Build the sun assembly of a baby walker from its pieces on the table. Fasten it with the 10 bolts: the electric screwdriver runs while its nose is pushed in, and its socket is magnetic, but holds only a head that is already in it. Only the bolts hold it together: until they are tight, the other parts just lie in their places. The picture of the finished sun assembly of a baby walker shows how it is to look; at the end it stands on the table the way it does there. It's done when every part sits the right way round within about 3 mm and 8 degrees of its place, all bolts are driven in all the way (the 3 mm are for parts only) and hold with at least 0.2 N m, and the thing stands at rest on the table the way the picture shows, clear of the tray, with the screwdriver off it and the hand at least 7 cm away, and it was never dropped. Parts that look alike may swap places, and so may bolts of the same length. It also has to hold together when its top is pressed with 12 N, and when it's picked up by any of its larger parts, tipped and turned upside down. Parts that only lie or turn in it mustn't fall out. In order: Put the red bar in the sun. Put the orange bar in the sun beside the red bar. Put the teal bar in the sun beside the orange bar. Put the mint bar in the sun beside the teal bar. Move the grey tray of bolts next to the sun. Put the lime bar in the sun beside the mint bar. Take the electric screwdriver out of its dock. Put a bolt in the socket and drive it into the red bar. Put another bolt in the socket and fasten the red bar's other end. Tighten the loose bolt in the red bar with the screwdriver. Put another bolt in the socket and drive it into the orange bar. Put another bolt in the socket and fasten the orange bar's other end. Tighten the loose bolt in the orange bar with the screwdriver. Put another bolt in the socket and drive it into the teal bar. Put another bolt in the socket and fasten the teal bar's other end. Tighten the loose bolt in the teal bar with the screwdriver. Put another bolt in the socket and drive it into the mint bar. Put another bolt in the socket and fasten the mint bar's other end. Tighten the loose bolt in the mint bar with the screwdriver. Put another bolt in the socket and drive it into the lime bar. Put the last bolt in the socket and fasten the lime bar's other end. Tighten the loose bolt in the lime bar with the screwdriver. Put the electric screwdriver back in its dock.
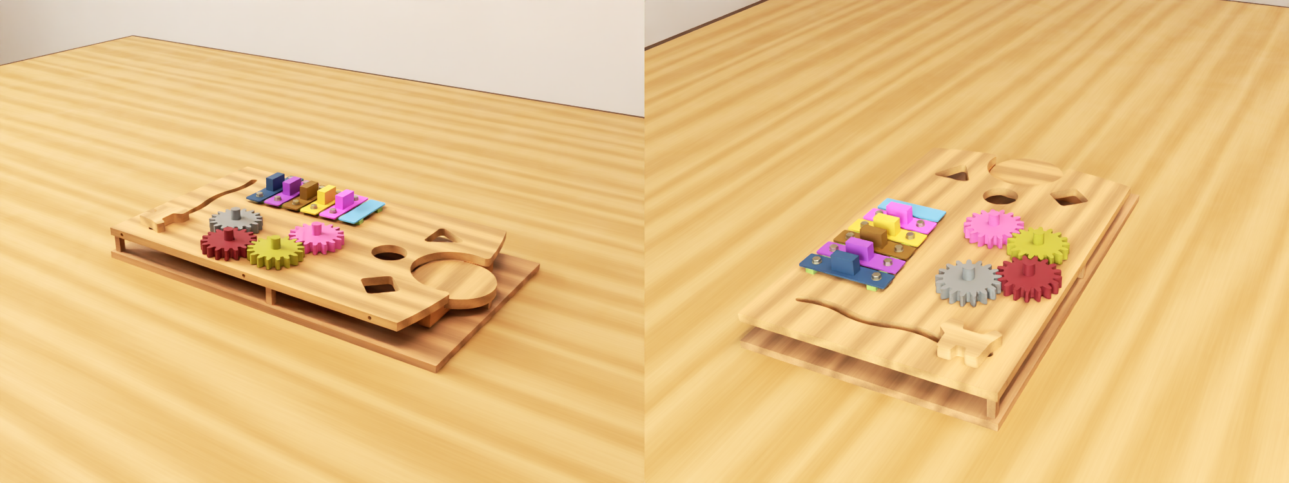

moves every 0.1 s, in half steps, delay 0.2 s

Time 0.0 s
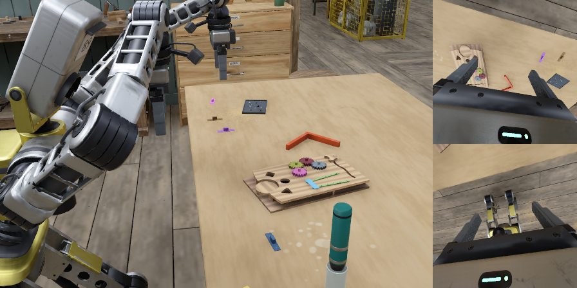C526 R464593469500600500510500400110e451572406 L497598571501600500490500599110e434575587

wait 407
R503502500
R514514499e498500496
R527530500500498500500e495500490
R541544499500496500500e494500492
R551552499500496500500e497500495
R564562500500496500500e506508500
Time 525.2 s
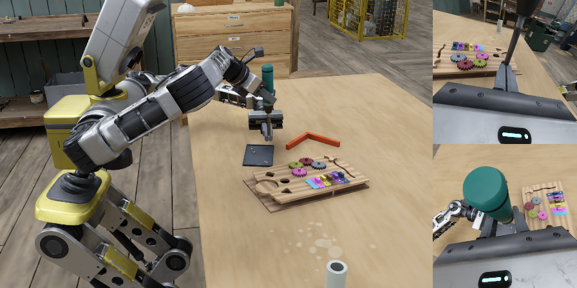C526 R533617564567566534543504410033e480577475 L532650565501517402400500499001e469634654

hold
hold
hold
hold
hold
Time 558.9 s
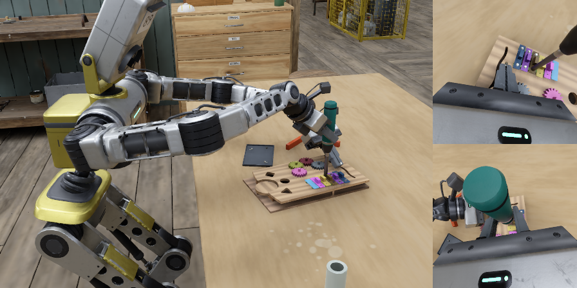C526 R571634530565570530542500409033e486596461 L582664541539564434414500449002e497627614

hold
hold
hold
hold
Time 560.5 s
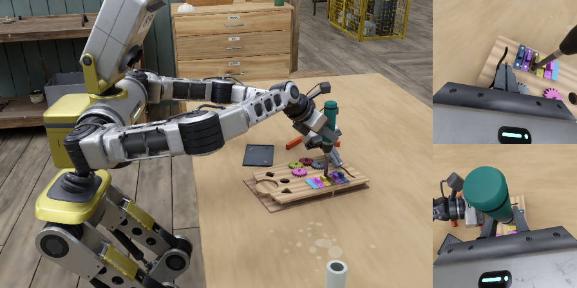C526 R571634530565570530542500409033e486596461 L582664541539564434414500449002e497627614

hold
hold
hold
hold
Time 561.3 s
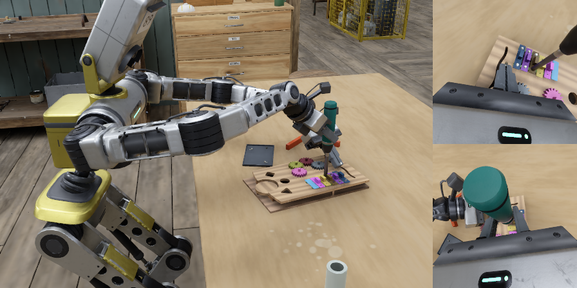C526 R571634530565570530542500409033e486596461 L582664541539564434414500449002e497627614

hold
hold
R500502500499498502500
R500500500499496502500 L501504498
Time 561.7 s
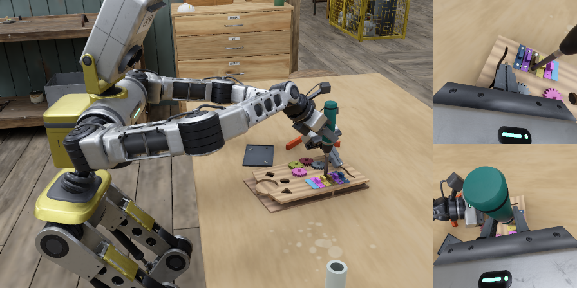C526 R571634530565570530543500409033e486596461 L582664541539564434414500449002e497627614

R498500499500494500500 L501506498
R498500499500492500500 L500506500
R500498500499492502500 L499506502
R500498500
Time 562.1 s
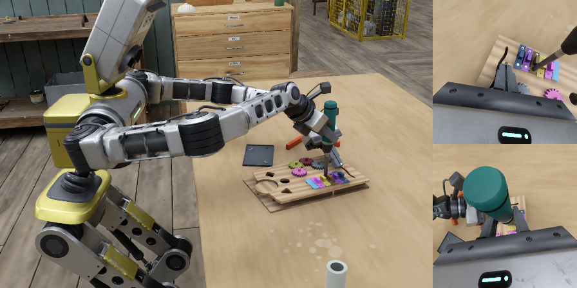C526 R571634530563570533546500411033e486597461 L582664541539563434414501449002e497627613

R498496499
R498492499
R498488499
R500484500
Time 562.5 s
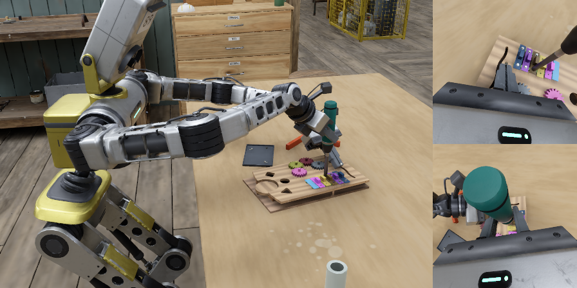C526 R571634531562570534548500412033e486598461 L582664541540563433414501449002e497627614

R498474499
R500466497
R505468486501502498500
R512478468501506498500
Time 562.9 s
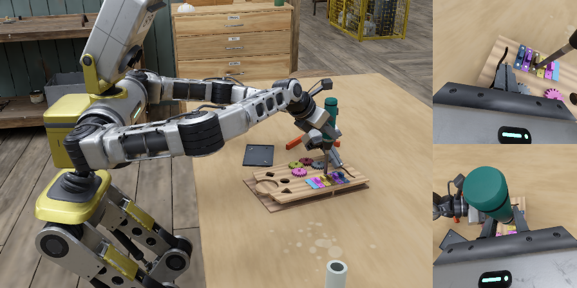C526 R571630530562571534548500412033e485596461 L582664541540563433414501449002e497627614

R517492456500508500500
R515508462500508500500
R510518474
R505516488
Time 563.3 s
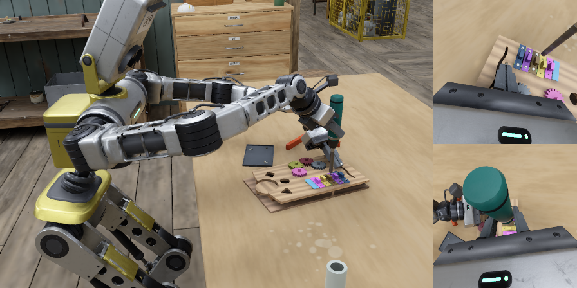C526 R574629522564571531543500410033e484596458 L582664541540563433414501449002e497627614

R503510497
R500506500
hold
R498502499
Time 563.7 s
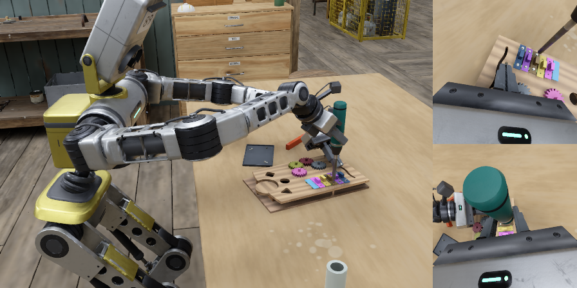C526 R574632521564571531543500410033e484597458 L582664541540563433414501449002e497627614

hold
hold
hold
hold
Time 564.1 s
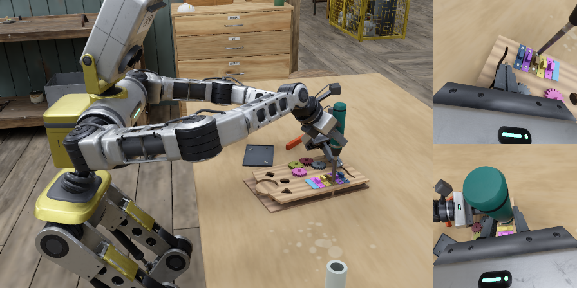C526 R574632521564571531543500410033e484597457 L582664541540563433414501449002e497627614

hold
hold
hold
hold
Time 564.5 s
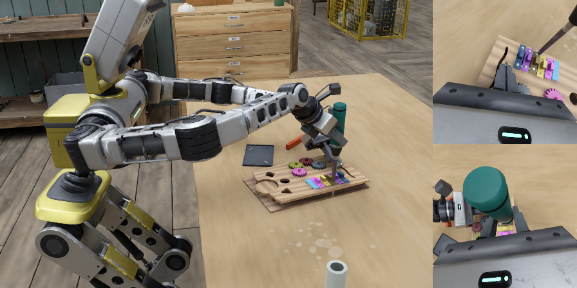C526 R574632521564571531543500410033e484597457 L582664541540563433414501449002e497627614

hold
hold
hold
hold
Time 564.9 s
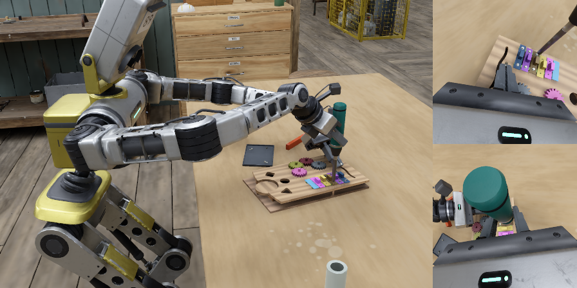C526 R574632521564571531543500410033e484597457 L582664541540563433414501449002e497627614

hold
hold
hold
hold
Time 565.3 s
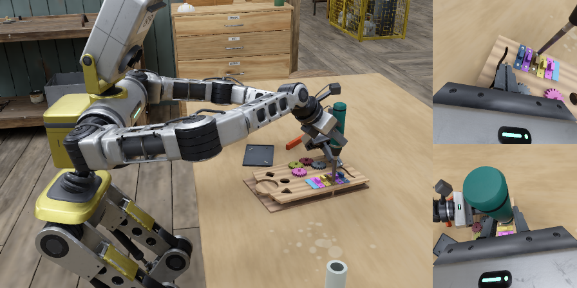C526 R574632521564571531543500410033e484597457 L582664541540563433414501449002e497627614

hold
hold
hold
hold
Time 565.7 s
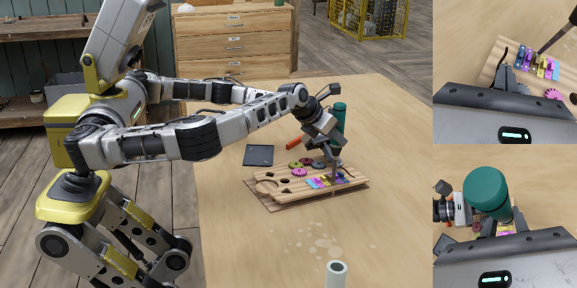C526 R574632521564571531543500410033e484597457 L582664541540563433414501449002e497627614

hold
hold
hold
hold
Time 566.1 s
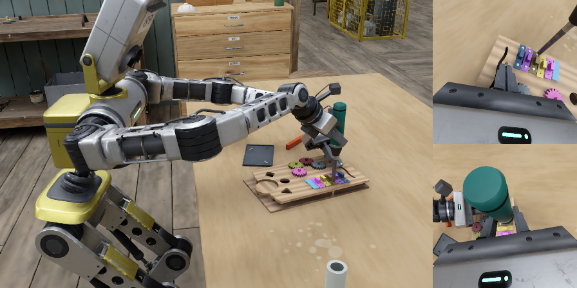C526 R574632521564571531543500410033e484597457 L582664541540563433414501449002e497627614

hold
hold
hold
hold
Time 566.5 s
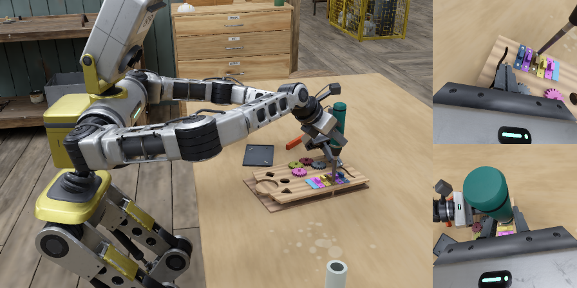C526 R574632521564571531543500410033e484597457 L582664541540563433414501449002e497627614

hold
hold
hold
hold
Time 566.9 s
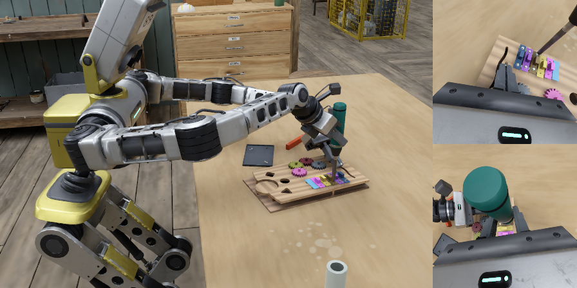C526 R574632521564571531543500410033e484597457 L582664541540563433414501449002e497627614

hold
hold
hold
hold
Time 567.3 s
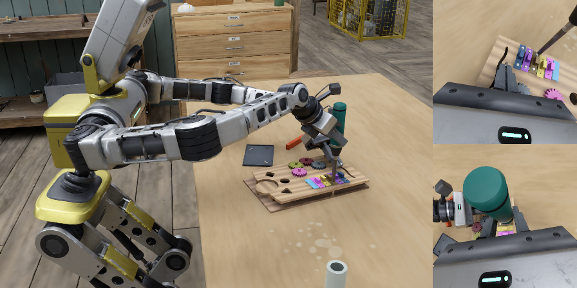C526 R574632521564571531543500410033e484597457 L582664541540563433414501449002e497627614

hold
hold
hold
hold
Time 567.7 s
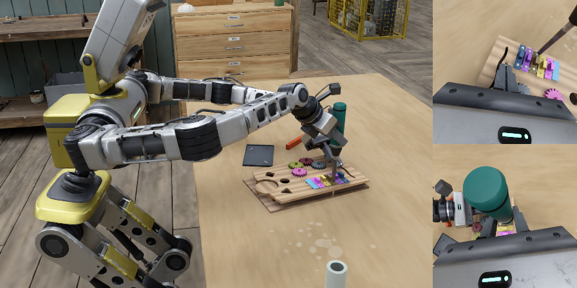C526 R574632521564571531543500410033e484597457 L582664541540563433414501449002e497627614

hold
hold
hold
hold
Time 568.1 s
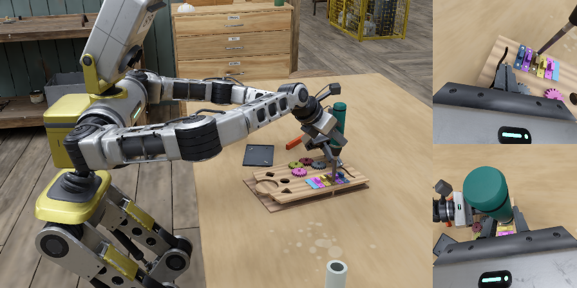C526 R574632521564571531543500410033e484597457 L582664541540563433414501449002e497627614

hold
hold
hold
hold
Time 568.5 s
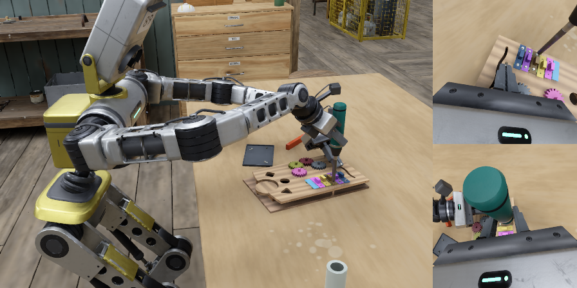C526 R574632521564571531543500410033e484597457 L582664541540563433414501449002e497627614

hold
hold
hold
hold
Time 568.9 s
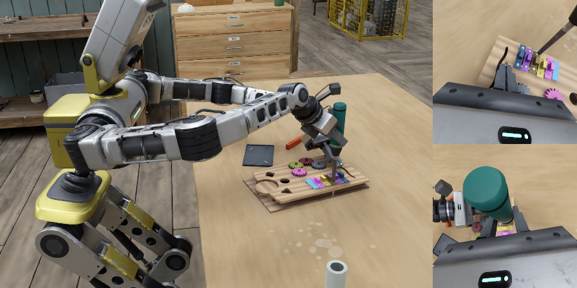C526 R574632521564571531543500410033e484597457 L582664541540563433414501449002e497627614

hold
hold
hold
hold
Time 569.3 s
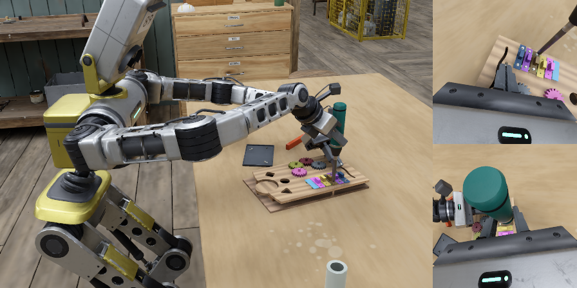C526 R574632521564571531543500410033e484597457 L582664541540563433414501449002e497627614

hold
hold
hold
hold
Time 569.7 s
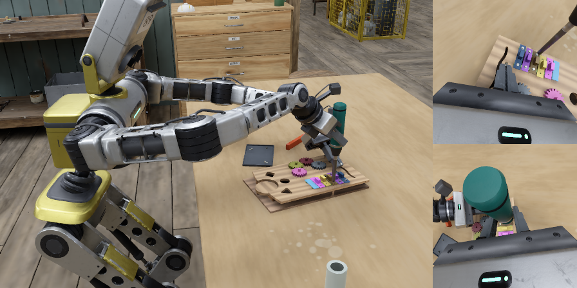C526 R574632521564571531543500410033e484597457 L582664541540563433414501449002e497627614

R502500501
R502502501
R500504500
hold
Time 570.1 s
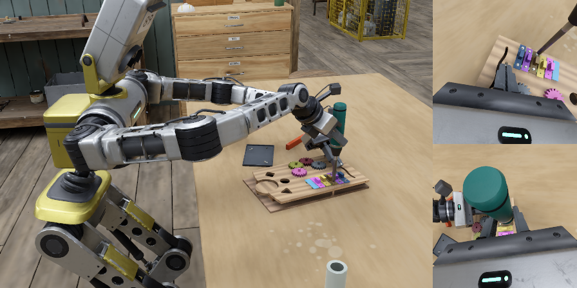C526 R575633521564571531543500410033e484598458 L582664541540563433414501449002e497627614

R500502500
R500502500
hold
hold
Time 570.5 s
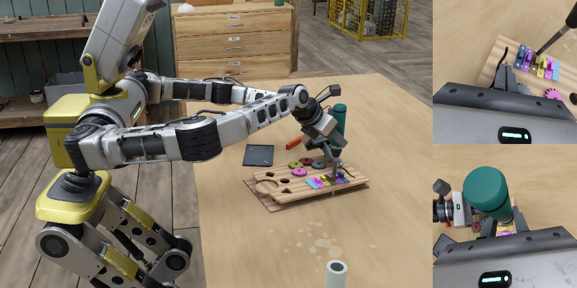C526 R575633521564571531543500410033e485598457 L582664541540563433414501449002e497627614

R500500500
hold
hold
hold
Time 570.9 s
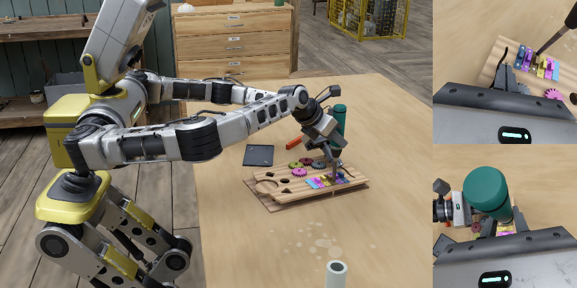C526 R575633521564570531543500410033e485598457 L582664541540563433414501449002e497627614

R500502500
hold
R502502501
R502504501
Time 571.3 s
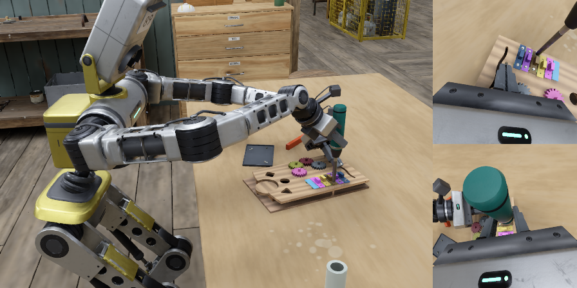C526 R575633521564570531543500410033e485598457 L582664541540563433414501449002e497627614

hold
R500506500
R500510500 L500506500
R500512500
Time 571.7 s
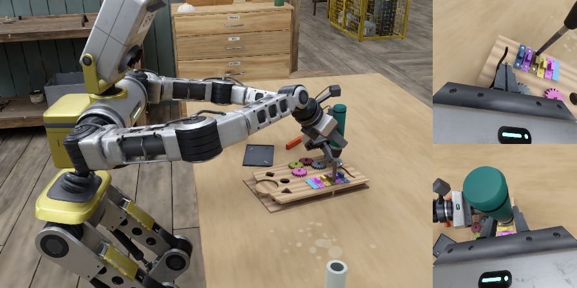C526 R575634521564570530543500410033e485598457 L582664541540563433414501449002e497627614

R500512500
R500512500
R500512500
hold
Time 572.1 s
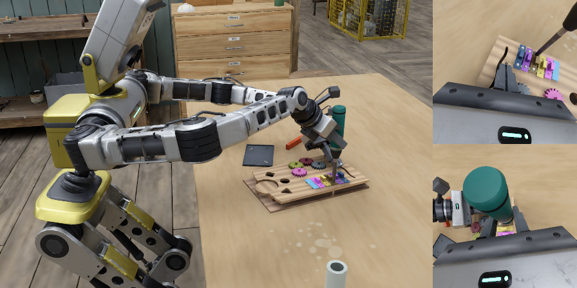C526 R574635521565570531543500410033e484599457 L582664541540563433414501449002e497627613

R501510498
hold
R503510500
hold
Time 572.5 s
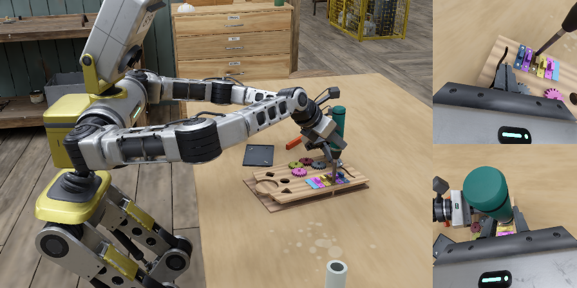C526 R574635521564570531543500410033e484599457 L582664541540563433414501449002e497627613

R500510500
R500510500
hold
R502510501
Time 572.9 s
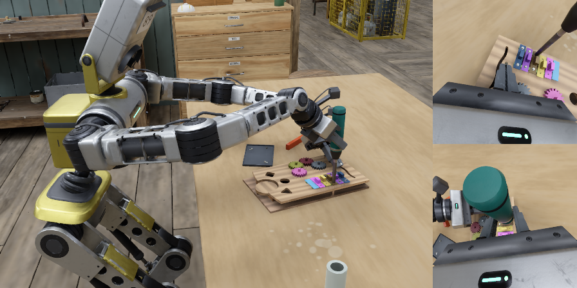C526 R574635521565570531543500410033e485599457 L582664541540563433414501449002e497627613

hold
hold
R501510498
hold
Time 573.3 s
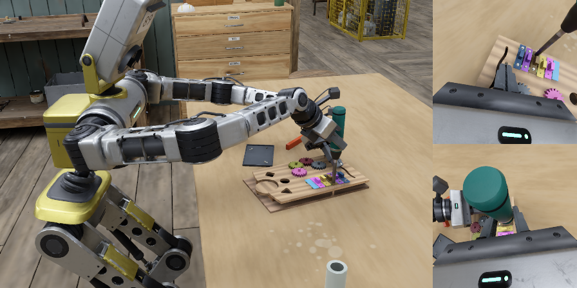C526 R574635521564570531544499410033e485599457 L582664541540563433414501449002e497627613

hold
hold
R502510501
hold
hold
